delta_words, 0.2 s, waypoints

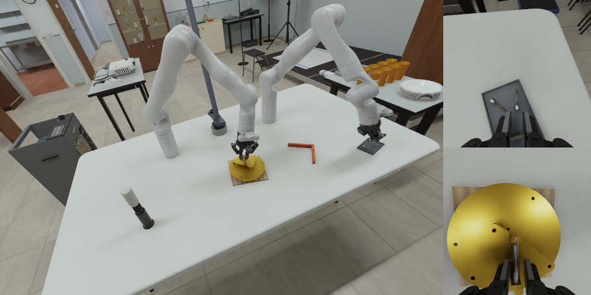R 17 669 749, -13 99 -3, -99 -14 -10, 18. L 650 679 794, 48 87 12, 25 -1 -97, 14. Camera 749, -9 63 78, 99 14 0

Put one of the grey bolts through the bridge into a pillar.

R right 1 up 22 near 2 tipaway 0 close 1 L left 1 up 1 tipaway 0
